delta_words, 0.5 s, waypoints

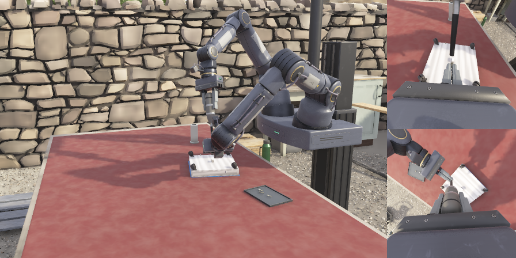R 65 266 1474, 4 94 -35, -78 24 58, 36. L 75 436 1405, -11 52 85, 99 1 12, 2. Base. Camera 531, 0 24 97, 100 2 0

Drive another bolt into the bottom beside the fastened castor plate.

R right 1 down 11 near 4 tipaway 0 close 36 L right 0 close 2 B500500500
